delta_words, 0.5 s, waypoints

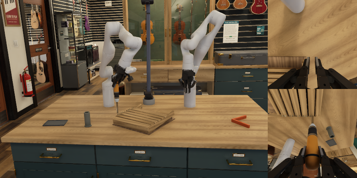R -128 356 1587, -39 86 31, -62 0 -79, 31. L 352 438 1673, -1 100 0, 79 1 -61, 14. Camera 633, -1 24 97, 100 4 0

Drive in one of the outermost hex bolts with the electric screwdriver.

R down 7 tipaway 0 close 10 L right 0
